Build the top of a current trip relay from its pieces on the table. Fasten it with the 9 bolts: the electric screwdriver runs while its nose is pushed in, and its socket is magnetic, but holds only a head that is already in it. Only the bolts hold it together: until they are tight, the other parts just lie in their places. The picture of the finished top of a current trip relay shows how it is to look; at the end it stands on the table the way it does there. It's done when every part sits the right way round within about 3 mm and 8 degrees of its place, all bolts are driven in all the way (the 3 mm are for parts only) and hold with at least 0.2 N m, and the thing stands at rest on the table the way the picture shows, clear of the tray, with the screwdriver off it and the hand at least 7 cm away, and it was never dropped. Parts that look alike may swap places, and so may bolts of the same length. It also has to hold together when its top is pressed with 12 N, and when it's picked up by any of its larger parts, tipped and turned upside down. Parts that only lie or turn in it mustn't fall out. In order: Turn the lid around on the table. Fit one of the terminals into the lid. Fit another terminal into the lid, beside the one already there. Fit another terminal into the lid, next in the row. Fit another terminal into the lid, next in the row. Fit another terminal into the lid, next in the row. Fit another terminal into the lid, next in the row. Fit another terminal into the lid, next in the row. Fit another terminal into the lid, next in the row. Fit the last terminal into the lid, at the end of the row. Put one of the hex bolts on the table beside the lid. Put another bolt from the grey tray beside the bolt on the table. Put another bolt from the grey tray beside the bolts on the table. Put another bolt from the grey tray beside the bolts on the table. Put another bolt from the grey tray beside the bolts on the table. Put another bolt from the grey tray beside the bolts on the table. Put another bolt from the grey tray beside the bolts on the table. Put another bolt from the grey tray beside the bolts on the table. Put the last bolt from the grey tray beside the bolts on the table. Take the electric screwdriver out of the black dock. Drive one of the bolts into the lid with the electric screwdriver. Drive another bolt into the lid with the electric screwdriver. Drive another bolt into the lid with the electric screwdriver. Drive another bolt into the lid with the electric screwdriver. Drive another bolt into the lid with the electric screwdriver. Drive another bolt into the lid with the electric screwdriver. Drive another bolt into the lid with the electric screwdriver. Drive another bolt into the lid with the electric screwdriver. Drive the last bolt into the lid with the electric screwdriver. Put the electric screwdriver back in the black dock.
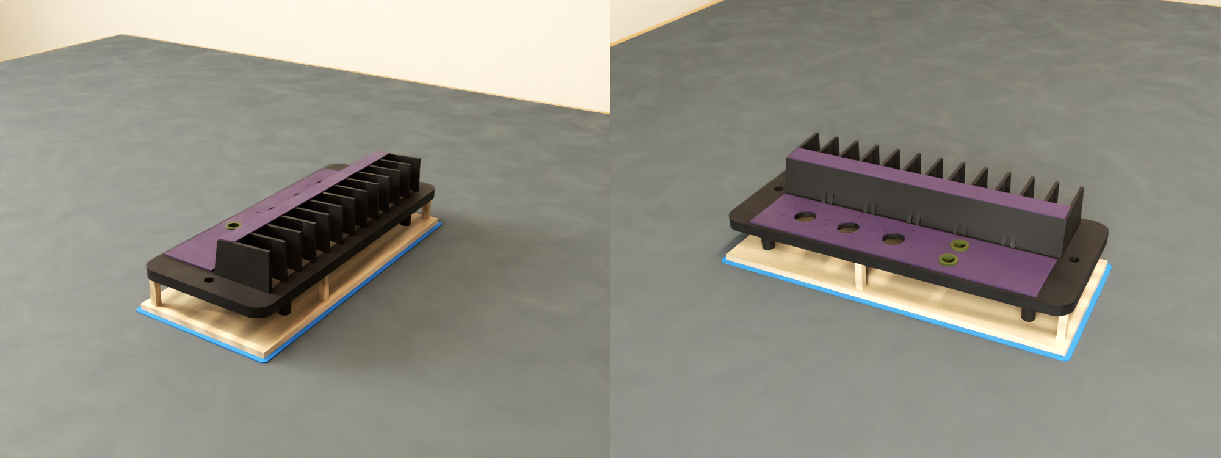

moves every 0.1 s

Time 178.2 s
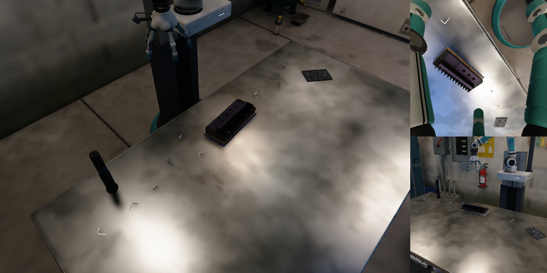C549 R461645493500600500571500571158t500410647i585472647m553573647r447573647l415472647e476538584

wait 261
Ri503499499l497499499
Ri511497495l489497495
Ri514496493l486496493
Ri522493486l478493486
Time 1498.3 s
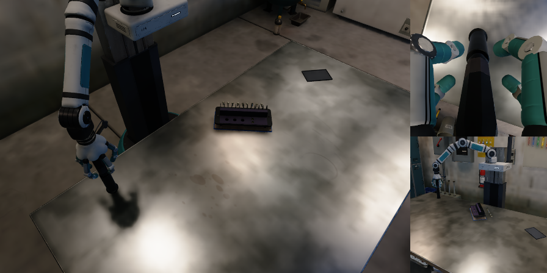C549 R405701390500600500536500407066t500459646i539487647m524533646r476533647l461487646e414576470

Rt500510500i489503500m494491500r507491500l511503500
Rt500511500i489504500m493491500r507490500l511503500
Rt500511500i488504500m493491500r508490500l511503500
Rt500511500i488504500m493491500r507490500l511504500
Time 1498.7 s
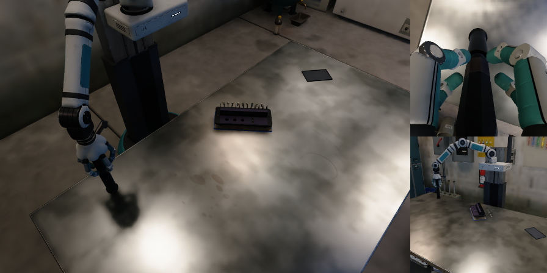C549 R405701390500600500536500407041t500472646i527491647m517524647r483523647l472491647e414576470

Rt500509500i494502499m494492500r504495499l509503500
Rt500506496i489503493m494491494r508490493l511504494
Rt500516489i476508482m485480483r516477481l525508482
Rt500526480i466511470m478470469r523467467l536512468
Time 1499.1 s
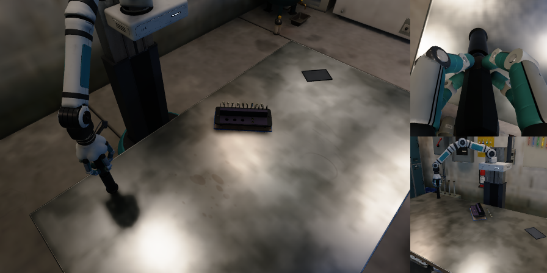C549 R405701389500600500536500407029t500478645i519494644m513518645r487519646l478492646e414576470

Ri467511472l536512469
Ri468512474m479472473r522468470
Rt500524483r519467471l536510471
Ri469514474
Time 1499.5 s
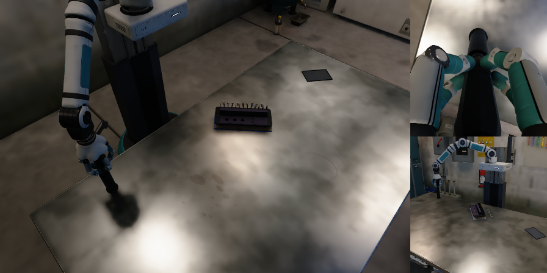C549 R405701390500600500536500407027t500479644i518492643m514516644r490520645l479494644e414576470

R500496501m477473473r518466471
R500494501
R500490501i469515474r518466471
R500487501l536509471
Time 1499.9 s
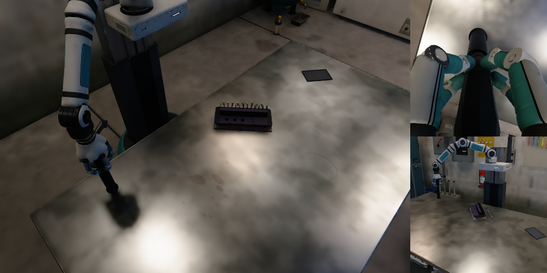C549 R405700390500600500536500407027t500479644i518492643m513517644r489519645l479494644e414575470

R500482501r518466470
R500477502
R501471501i470515475m478473473r518466470
R501467501
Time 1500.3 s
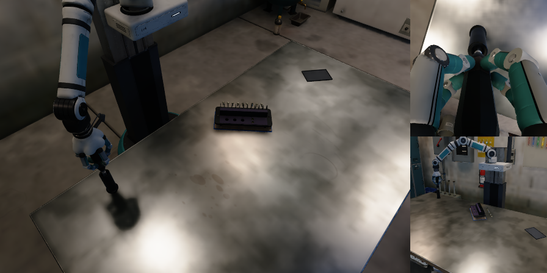C549 R405691390500600500536500407027t500479644i518493643m513517644r488519645l479493644e414570473

R502464501r518466470
R502464502
R501466501
R500470501r518466470l536511470
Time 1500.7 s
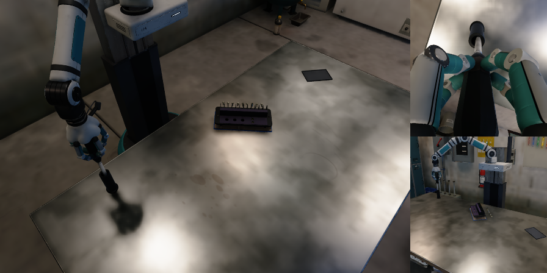C549 R406677390500600500536500407027t500479644i518494643m512518644r487519645l479492645e415562477

R499474500
R499479501i471514476r518465470
R499484501
R499490502
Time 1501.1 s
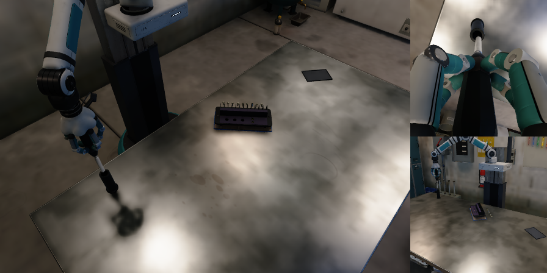C549 R405669389500600500536500407027t500479644i518494643m511518644r487518645l478492645e415558479

Ri471514477m480472474l536512470
Rm481471474l536514470
Ri471509478m484470474r523469470l534519470
R500497501i472503480m489468475r529472469l533525469
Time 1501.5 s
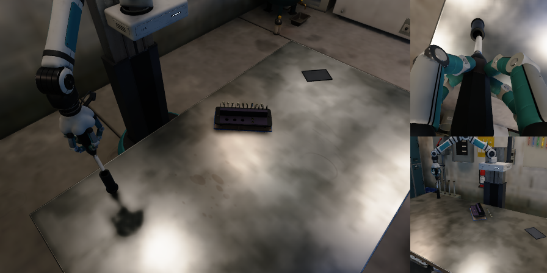C549 R405668389500600500536500407028t500480643i516501642m504520642r479513644l481485644e415558479

Rt500523485i472501481m491468476r531473469l532527469
Ri472500481m492467476r531473469l532528469
Rr530473469
Rt499523485i469502478m487468474l532525469
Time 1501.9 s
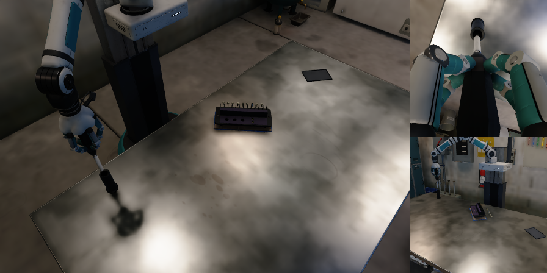C549 R405668389500600500536500407027t500479643i519497644m512518644r486517645l480491644e415558479

Ri467504476m482469472r524469469
Ri466506475m478470471r521467469l531519471
Ri466508475m476471471l531516472
Ri471517477m473477474r511461470l536505472
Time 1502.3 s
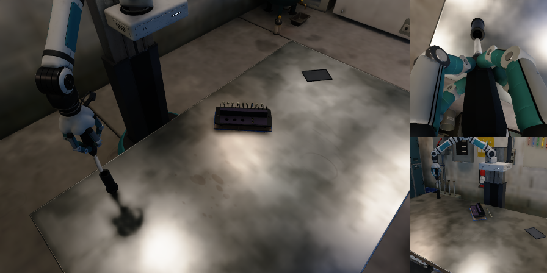C549 R405668389500600500536500407028t500481643i516487643m520511643r498523643l480502642e415558479

Ri472520477m470479474r508460470l536500473
Ri473521477m470480474r507459470l536499473
Ri473521476m470479474r508460469l537500472
Rl538503470
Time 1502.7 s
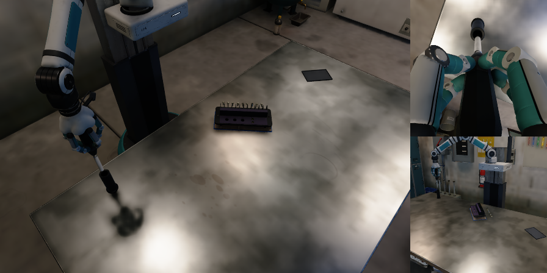C549 R405668389500600500536500407026t500480643i517490643m516514643r492521644l478497644e415558479

Rt500523484i473519477m474477474r513462469l538506470
Ri474517478l538509469
Ri475515480m480475475l539512468
Ri477512482m483474476r522466468l539515468
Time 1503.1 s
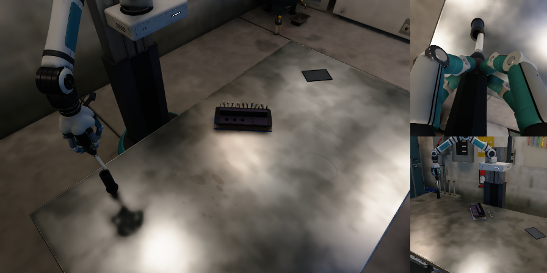C549 R405668389500600500536500407027t500480643i514496642m507518642r481517646l476490645e415558479

Rt500522486i479510484m485474477r525467467l539517468
Ri479509485r526467467
Rt499521486i479508484r526466466l539517467
Rt499521486r526465465l540517466
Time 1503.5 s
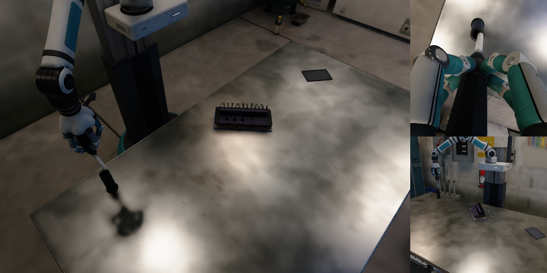C549 R405668389500600500536500407027t500480643i514496642m508517642r481518646l475491645e415558479

Rt499522486r526465464
Rt499522486l541517465
Rt499522486m483475478
Rt499522486i478510484l541516464
